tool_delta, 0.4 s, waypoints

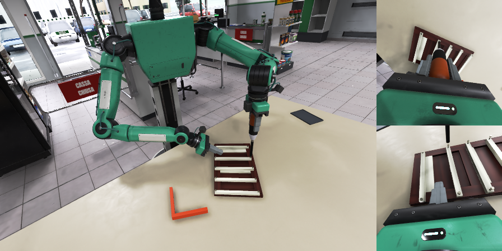R 90 621 682, 84 53 -10, -11 0 -99, 0. L 224 440 625, -1 100 -1, 10 -1 -99, 36. Base. Camera 643, -6 55 83, 99 11 0

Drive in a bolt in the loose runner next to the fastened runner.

R474501505500493501500 L499501505500500500490 B500500500
